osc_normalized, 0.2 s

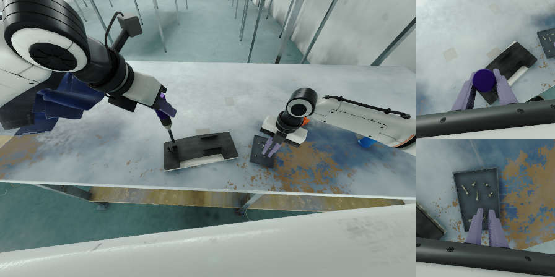R 409 -285 31, 0 0 -100, -63 -77 0, 13. L 461 85 251, 44 -25 -86, -50 -87 -1, 37. Base. Head -6 54. Camera 143 -8 531, 58 -6 -81, -10 -99 0

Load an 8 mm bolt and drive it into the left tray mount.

[-0.002, 0.000, -0.016, 0.000, 0.001, -0.007, 0.85, 0.000, 0.000, 0.000, 0.000, 0.000, 0.000, 0.58, 0.000, 0.000, 0.000, 0.000, 0.000]
